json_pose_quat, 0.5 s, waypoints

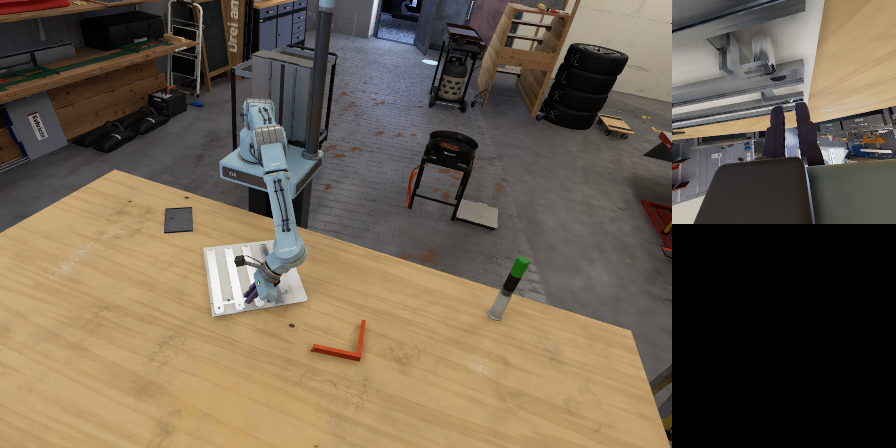R 666 288 799, 37 -47 -80, 78 63 0, 12. Base. Camera 1408 701 1691, -79 -20 -58, -32 94 12
{"arm": {"position": [0.666, 0.288, 0.799], "rotation": [0.285, 0.409, 0.856, -0.139], "gripper": 0.012}, "base": [0.000, 0.000, 0.000]}

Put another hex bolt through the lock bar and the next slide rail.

{"arm": {"position": [0.646, 0.319, 0.810], "rotation": [0.038, 0.432, 0.901, -0.017]}}
